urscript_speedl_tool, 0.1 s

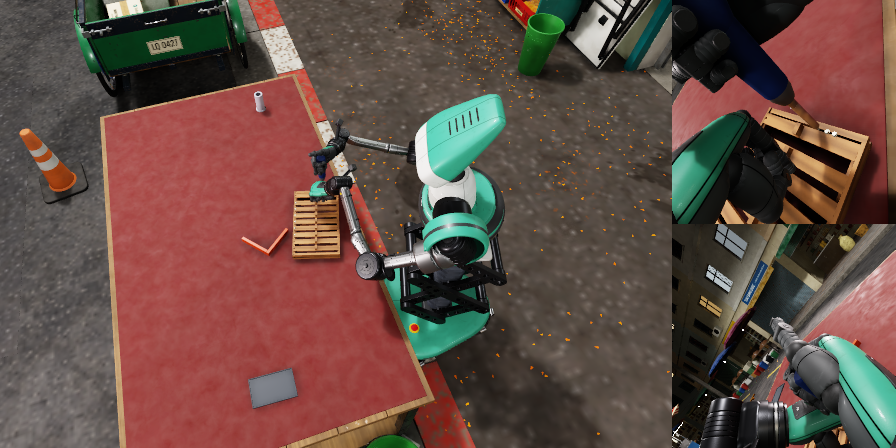R -67 1347 1161, 19 -10 -98, -98 -6 -18, 0, tips 67 94 80, 22 44 81, 5 38 77, -12 36 71, -29 43 74. L -79 1516 1153, 1 100 0, 82 -1 -57, 0, tips 21 -44 80, 17 -47 124, 6 -43 74, -9 -40 66, -23 -39 60. Base. Camera 1579, -1 83 56, 100 2 0

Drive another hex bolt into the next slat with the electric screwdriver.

speedl(in_tool([0.033, -0.001, 0.008, 0.00, -0.05, 0.00]), a=5) # right
rq_move(255) # right
set_thumb([0.000, 0.000, 0.000]) # right
set_index([0.000, 0.000, 0.000]) # right
set_middle([0.000, 0.000, 0.000]) # right
set_ring([0.000, 0.000, 0.000]) # right
set_little([0.000, 0.000, 0.000]) # right
speedl(in_tool([0.000, 0.000, 0.000, 0.00, 0.00, 0.00]), a=5) # left
rq_move(255) # left
set_thumb([0.000, 0.000, 0.000]) # left
set_index([0.000, 0.000, 0.000]) # left
set_middle([0.000, 0.000, 0.000]) # left
set_ring([0.000, 0.000, 0.000]) # left
set_little([0.000, 0.000, 0.000]) # left
set_base([0.000, 0.000, 0.00])
